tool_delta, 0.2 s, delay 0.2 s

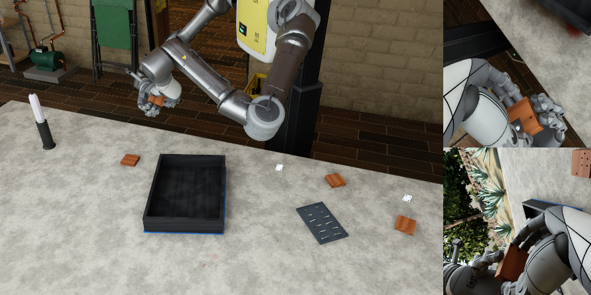R -234 633 1169, 56 -53 -64, -23 64 -73, 53, tips 13 19 134, 26 88 136, 7 89 136, -11 90 132. L -219 632 1151, -56 54 63, -79 -58 -20, 46, tips 14 -20 134, 25 -82 135, 7 -83 135, -11 -83 131. Base. Camera 863, 0 59 81, 100 0 0

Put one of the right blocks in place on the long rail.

R500500500500500500519t498489500i499507500m500508500r500508500 L500500500500500500486t500474494i499514498m500509498r500505499
